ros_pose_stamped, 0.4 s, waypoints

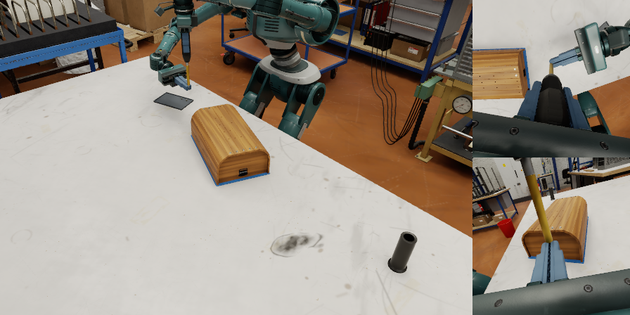R 450 -62 909, 1 99 -16, 100 -1 0, 1. L 450 -52 1069, 0 0 -100, -60 -80 0, 31. Base. Camera 1225 1058 1586, -54 -59 -60, -74 67 1
right_pose: {position: {x: 0.4498, y: -0.0625, z: 0.9086}, orientation: {x: -0.542, y: -0.537, z: -0.460, w: 0.455}}
right_gripper: {position: 0.0014}
left_pose: {position: {x: 0.4498, y: -0.0519, z: 1.0688}, orientation: {x: 0.949, y: -0.314, z: -0.001, w: 0.000}}
left_gripper: {position: 0.0309}
base: {forward: 0.0000, left: 0.0000, turn_left: 0.000}

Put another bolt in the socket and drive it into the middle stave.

right_pose: {position: {x: 0.4496, y: -0.0624, z: 0.9087}, orientation: {x: -0.542, y: -0.537, z: -0.460, w: 0.455}}
right_gripper: {position: 0.0124}
left_pose: {position: {x: 0.4495, y: -0.0519, z: 1.0700}, orientation: {x: 0.949, y: -0.314, z: 0.000, w: 0.000}}
left_gripper: {position: 0.0000}
base: {forward: 0.0000, left: 0.0002, turn_left: 0.000}
